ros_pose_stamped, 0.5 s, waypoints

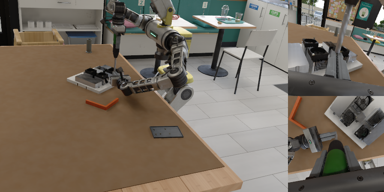R 382 90 282, 1 0 -100, 0 -100 0, 37. L 381 98 108, 1 -100 0, -100 -1 0, 2. Base. Camera 946 1704 818, -39 -81 -44, -92 38 11
right_pose: {position: {x: 0.3817, y: 0.0903, z: 0.2818}, orientation: {x: 1.000, y: 0.001, z: 0.003, w: 0.000}}
right_gripper: {position: 0.0373}
left_pose: {position: {x: 0.3810, y: 0.0984, z: 0.1081}, orientation: {x: 0.503, y: -0.498, z: 0.500, w: 0.499}}
left_gripper: {position: 0.0024}
base: {forward: 0.0000, left: 0.0000, turn_left: 0.000}

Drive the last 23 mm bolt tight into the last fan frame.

right_pose: {position: {x: 0.3817, y: 0.0903, z: 0.2823}, orientation: {x: 1.000, y: -0.001, z: 0.008, w: 0.002}}
right_gripper: {position: 0.0001}
left_pose: {position: {x: 0.3805, y: 0.0985, z: 0.1080}, orientation: {x: 0.501, y: -0.497, z: 0.501, w: 0.500}}
left_gripper: {position: 0.0125}
base: {forward: 0.0006, left: 0.0000, turn_left: 0.000}
